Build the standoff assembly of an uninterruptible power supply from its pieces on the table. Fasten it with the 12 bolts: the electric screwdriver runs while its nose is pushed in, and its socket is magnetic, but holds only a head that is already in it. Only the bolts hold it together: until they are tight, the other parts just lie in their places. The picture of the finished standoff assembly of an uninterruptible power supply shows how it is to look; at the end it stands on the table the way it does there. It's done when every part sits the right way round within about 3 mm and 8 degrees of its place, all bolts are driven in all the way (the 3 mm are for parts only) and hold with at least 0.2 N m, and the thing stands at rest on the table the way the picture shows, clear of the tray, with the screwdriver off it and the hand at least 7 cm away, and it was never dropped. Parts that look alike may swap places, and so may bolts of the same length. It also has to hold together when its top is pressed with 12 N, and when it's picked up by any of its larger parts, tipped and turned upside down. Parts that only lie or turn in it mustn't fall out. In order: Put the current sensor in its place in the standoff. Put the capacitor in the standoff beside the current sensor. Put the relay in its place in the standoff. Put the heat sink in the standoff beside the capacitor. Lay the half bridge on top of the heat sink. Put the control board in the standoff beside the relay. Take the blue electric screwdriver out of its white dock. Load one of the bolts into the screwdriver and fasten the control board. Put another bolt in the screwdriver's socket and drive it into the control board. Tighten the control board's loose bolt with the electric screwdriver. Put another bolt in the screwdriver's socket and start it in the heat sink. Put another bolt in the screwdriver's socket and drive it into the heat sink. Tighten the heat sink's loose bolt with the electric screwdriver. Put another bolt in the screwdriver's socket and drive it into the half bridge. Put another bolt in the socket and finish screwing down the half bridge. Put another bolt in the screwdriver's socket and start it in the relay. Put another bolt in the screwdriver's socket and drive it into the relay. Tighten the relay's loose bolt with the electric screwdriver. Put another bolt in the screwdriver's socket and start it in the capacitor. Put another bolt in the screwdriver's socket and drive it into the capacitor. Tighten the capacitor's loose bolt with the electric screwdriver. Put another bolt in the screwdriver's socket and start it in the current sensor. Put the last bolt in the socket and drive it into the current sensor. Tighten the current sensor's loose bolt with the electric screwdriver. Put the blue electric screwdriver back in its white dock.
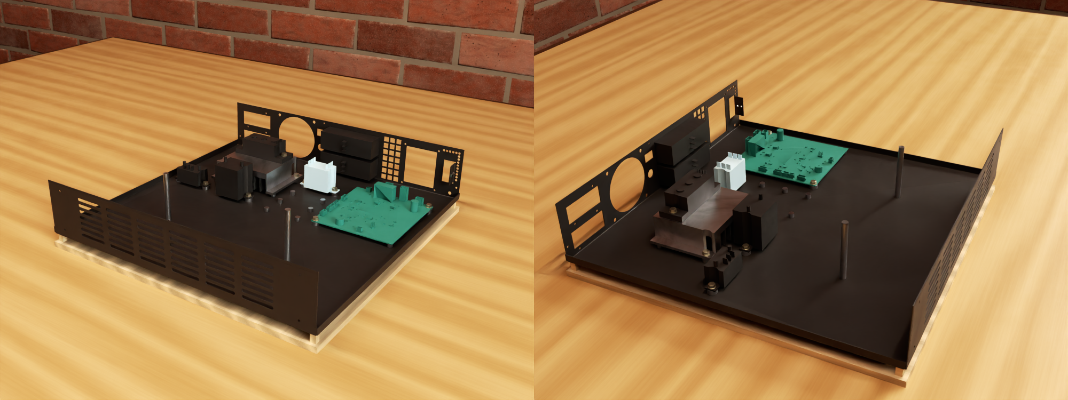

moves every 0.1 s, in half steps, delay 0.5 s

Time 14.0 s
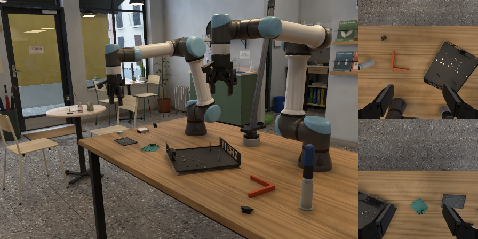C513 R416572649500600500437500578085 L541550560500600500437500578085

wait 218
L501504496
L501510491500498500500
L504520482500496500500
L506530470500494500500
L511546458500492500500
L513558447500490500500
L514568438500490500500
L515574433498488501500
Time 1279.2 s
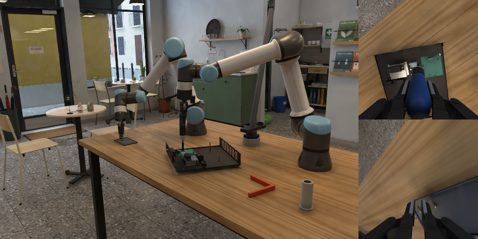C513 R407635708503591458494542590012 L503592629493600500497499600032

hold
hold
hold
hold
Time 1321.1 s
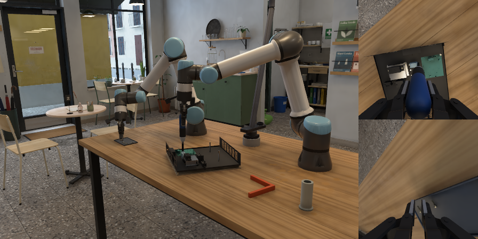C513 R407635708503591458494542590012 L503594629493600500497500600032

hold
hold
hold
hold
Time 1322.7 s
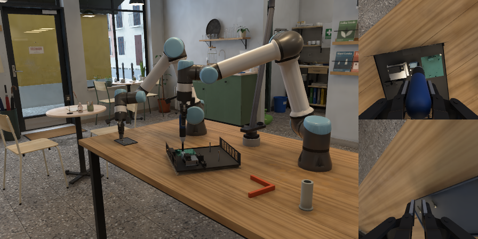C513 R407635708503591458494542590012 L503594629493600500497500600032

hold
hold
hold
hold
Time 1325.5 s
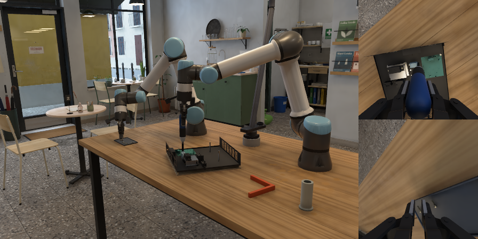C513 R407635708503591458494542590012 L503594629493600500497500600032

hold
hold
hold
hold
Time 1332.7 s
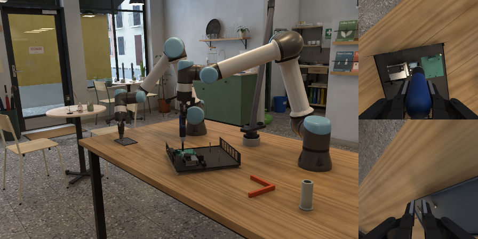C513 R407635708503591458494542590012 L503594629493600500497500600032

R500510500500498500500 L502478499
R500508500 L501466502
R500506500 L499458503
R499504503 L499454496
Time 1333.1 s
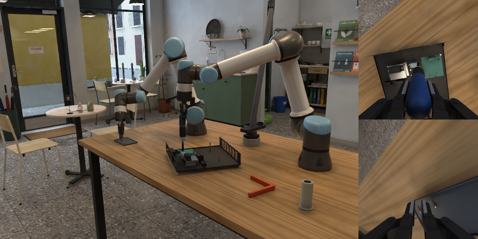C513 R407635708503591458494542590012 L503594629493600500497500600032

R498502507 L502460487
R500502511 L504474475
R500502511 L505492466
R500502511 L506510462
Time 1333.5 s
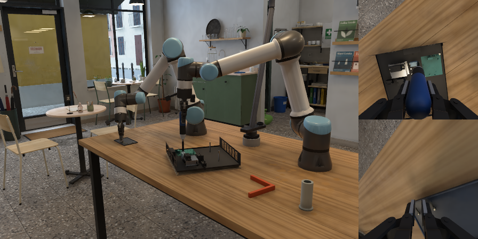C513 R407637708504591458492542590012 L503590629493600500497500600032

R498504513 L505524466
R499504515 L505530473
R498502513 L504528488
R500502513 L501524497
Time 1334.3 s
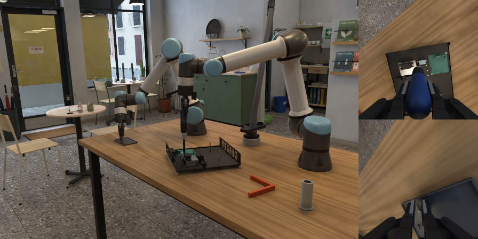C513 R406638712504590458492543590012 L505587619494600500497500600032

R501494496
R499490496503498501500
R498488501506494504500
R499490504513486506500
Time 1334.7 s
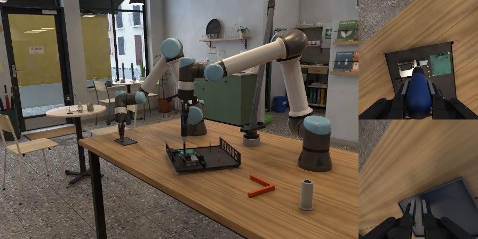C513 R406638715504590458492543590011 L505591619493600500497500600032

R498496505527472512500
R496504508537462515500
R494506508539460514500
R496506508537462510500
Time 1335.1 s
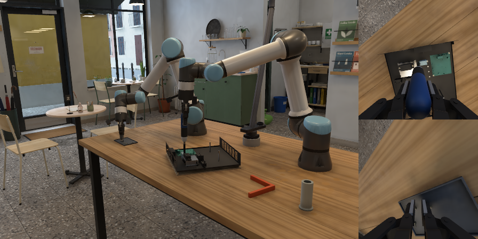C513 R406637714504591458491542590012 L505591619493600500497500600032

R498504507532468508500
R498502505523478505500
hold
R500500500504498501500
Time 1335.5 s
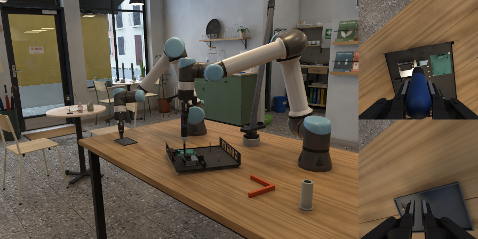C513 R406636716502597476471524593012 L505591619493600500497500600032

hold
hold
hold
hold
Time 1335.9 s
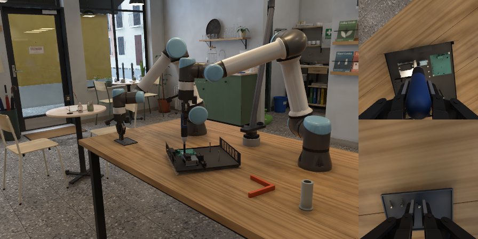C513 R405637717500600498449502586012 L505591619493600500497500600032

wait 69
L499498503
L499500504
L499504504
L501506502
hold
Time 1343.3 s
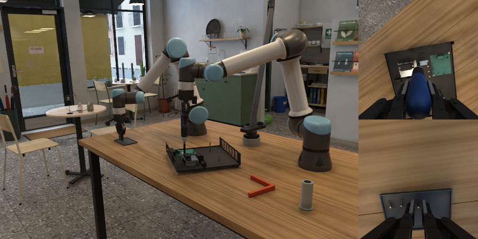C513 R405637717500600500448500585012 L505591619493600500497500600032

L501500502
hold
L496500501
hold
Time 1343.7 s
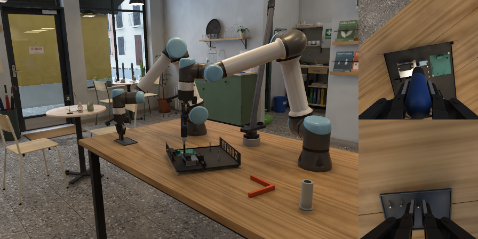C513 R405637717500600500448500585012 L504592619493600500497500600032

L499498498
L503498497
L502500499
L501502502
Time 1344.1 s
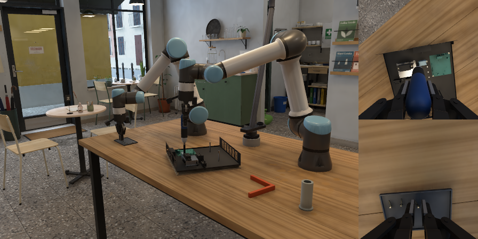C513 R405637717500600500448500585012 L505592620493600500497500600032

L499506503
L500508500
L500510500
hold
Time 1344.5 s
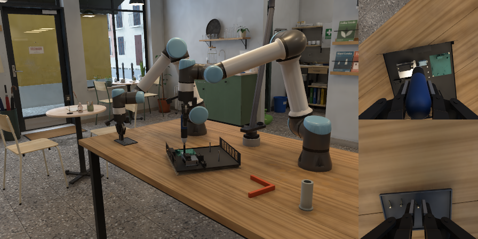C513 R405637717500600500448500585012 L505593619493600500497499600032

L500508500
hold
hold
hold
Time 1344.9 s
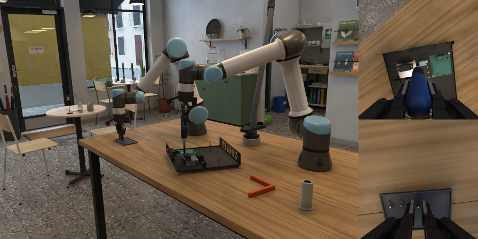C513 R405637717500600500448500585012 L504593619493600500497500600032

L500508500
hold
hold
hold
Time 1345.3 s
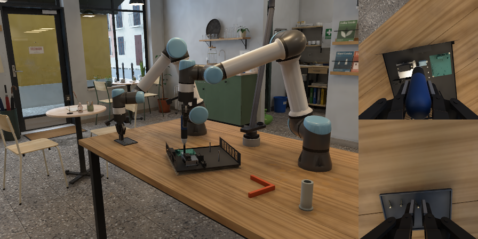C513 R405637717500600500448500585012 L504593619493600500497500600032

L500508500
hold
hold
hold
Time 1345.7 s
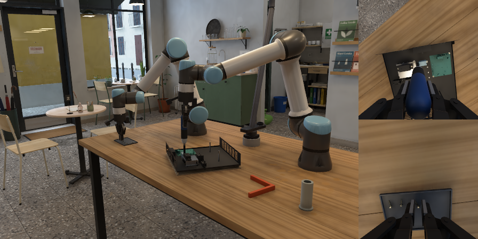C513 R405637717500600500448500585012 L505594619493600500497500600032

hold
L500508500
hold
hold
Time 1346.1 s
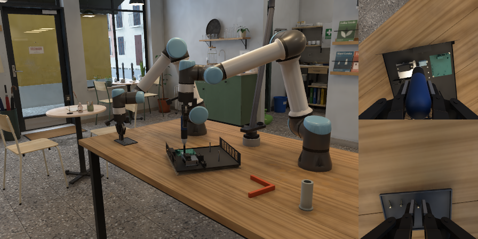C513 R405637717500600500448500585012 L505594619493600500497500600032

hold
hold
hold
hold
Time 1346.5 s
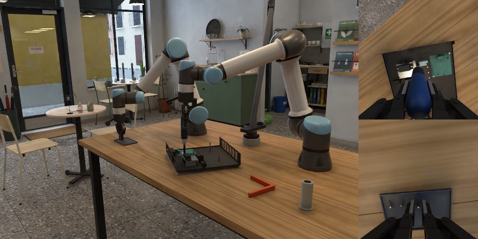C513 R405637717500600500448500585012 L504594619493600500497500600032

hold
hold
hold
hold
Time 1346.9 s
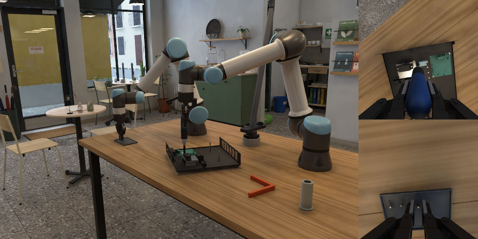C513 R405637717500600500448500585012 L504594619493600500497500600032

hold
hold
hold
hold
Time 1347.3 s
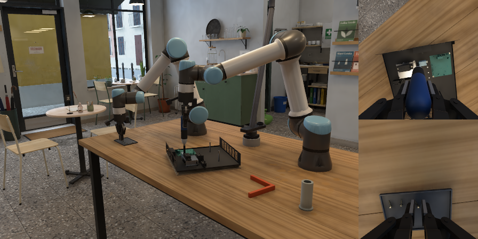C513 R405637717500600500448500585012 L504594619493600500497500600032

hold
hold
hold
hold
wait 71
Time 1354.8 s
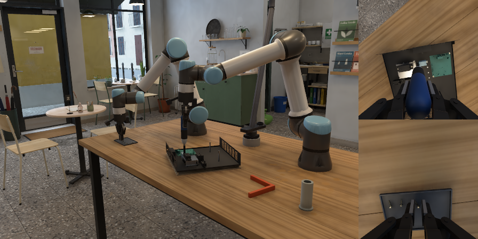C513 R405637717500600500448500585012 L504594619493600500497500600032

hold
hold
hold
hold
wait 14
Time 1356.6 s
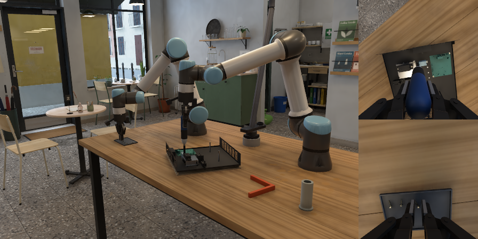C513 R405637717500600500448500585012 L504594619493600500497500600032

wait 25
R500500500500498500500 L500504500
R500500500501496502500 L502496499
R498500501505490507500 L502486499
R496498501509482514500 L502478499
R496496501510474518500 L500464500
R495496504516466522500 L500456500
R494498506522462526500 L497454503501500502500
R495500504524462526500 L493456515502500506500
R495500504524466521500 L488464532502500512500
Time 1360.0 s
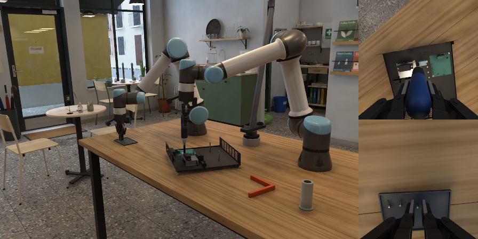C513 R405637717496600502443496582012 L505592619493600500497500600032

R495500504520472516500 L482474551503500520500
R497502503515480512500 L473482569506500528500
R498504501509490507500 L466490584507500533500
R500506500506496504500 L462494596508500540500
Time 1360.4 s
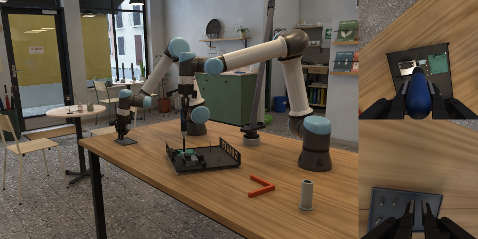C513 R404637718477597512426475563012 L504583620492600500497499600032

R500508500 L462496598508500540500
R500508500 L463496600508500540500
R500506500 L462498598508500540500
L465500588508502535500
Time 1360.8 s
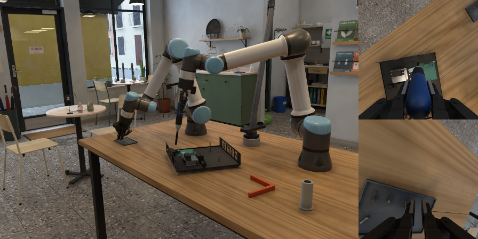C513 R403637719464591518420460544012 L499578633476597503497496600032

R504502499 L468506573506502530500
R507500495 L469510556506500523500
R509500495 L472514535503500516500
R506500498500498500500 L479514520
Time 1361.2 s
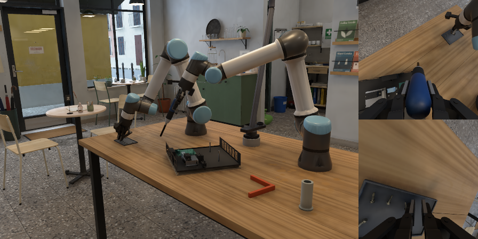C513 R403638719463591520420458543012 L491578654449586508499490600032

R504500499 L486512509501500504500
R500498500 L492506503
R498494501
R496490501497502499500
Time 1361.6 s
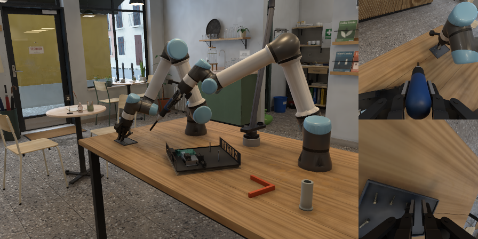C513 R404639718463591520420458543012 L484580669434574511501486599032

R497488499494506496500
R501490497488514489500
R504498494480528479500
R507504491474538473500
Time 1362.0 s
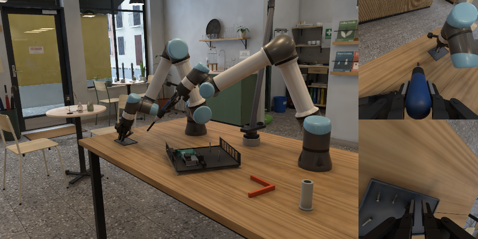C513 R404638718462591519420458542012 L481582671432573512502486599032

R507504491472540469500
R506502494474538469500
R506502494482532472500
R505502496490520482500
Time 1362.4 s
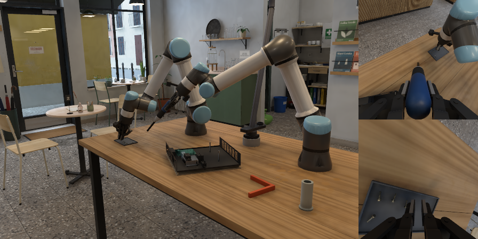C513 R404636718469594516421466551012 L481582671432572512502486599032

R502500499495510491500
R500500500
L500498500501500502500
hold
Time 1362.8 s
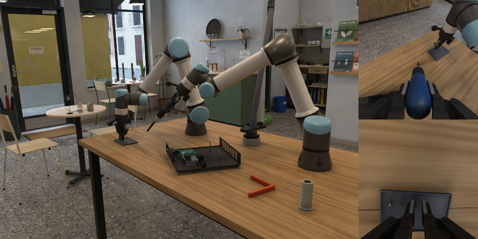C513 R406637716494600503436494577012 L481582671432572512502486599032

hold
hold
hold
hold
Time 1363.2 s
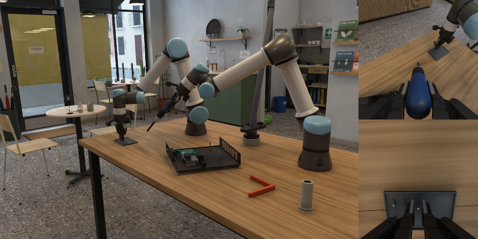C513 R406637715500600500441500581012 L481582671432572512502486599032

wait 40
R500502500500494500497
R501504497500482500500
R503506497500480500500
R502506499
R500508500
R500508500
R500508500
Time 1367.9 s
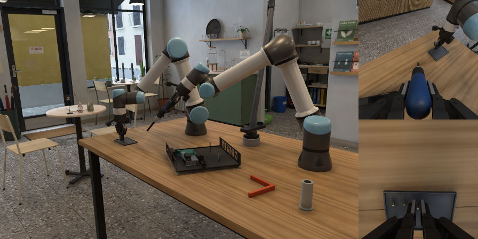C513 R406638715500600500438500578008 L481582671432572512502486599032

R500506500
R500504500
hold
R500502500500500500495
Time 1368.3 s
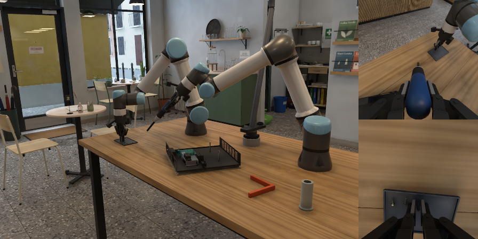C513 R406639715500600500433500574008 L481582671432572512502486599032

hold
hold
hold
hold
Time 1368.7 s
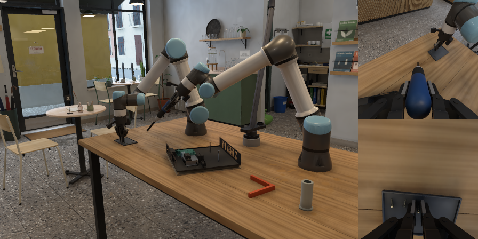C513 R406640715500600500433500574008 L481582671432572512502486599032

hold
R500500500
R500496500
R502490499
R505482496499502498500
R512476487497508492500
R522470478498516488500
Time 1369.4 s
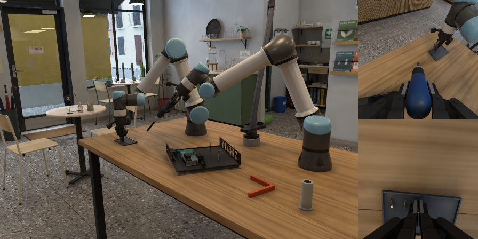C513 R406640715500600500433500574002 L481582671432572512502486599032

R535466467500524481500
R549468453499532473500
R558470442499540466500
R563470438502544463500
